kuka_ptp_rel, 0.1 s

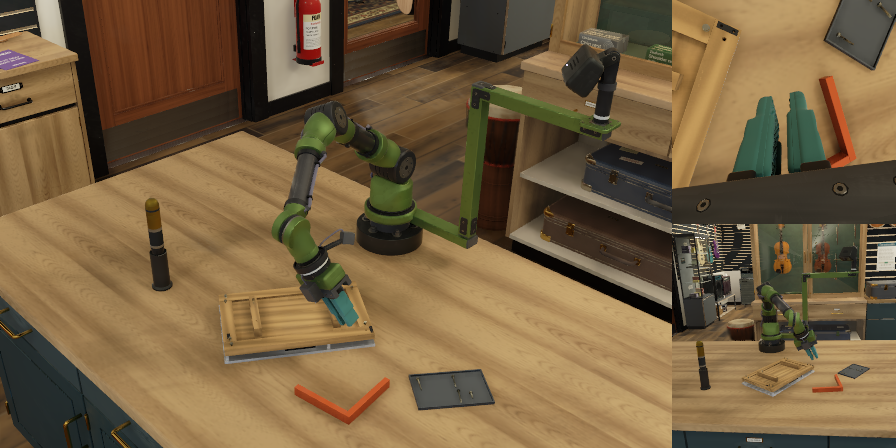R joints -2 49 33 70 -20 86 -1, 430 270 118, -31 38 -87, 5 92 38, 12. Camera 1329 1145 1051, -61 -61 -50, -71 70 0

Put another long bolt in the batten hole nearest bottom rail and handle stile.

PTP_REL {A1 -2.49, A2 0.79, A3 -0.48, A4 -1.83, A5 -2.77, A6 1.23, A7 -1.51}
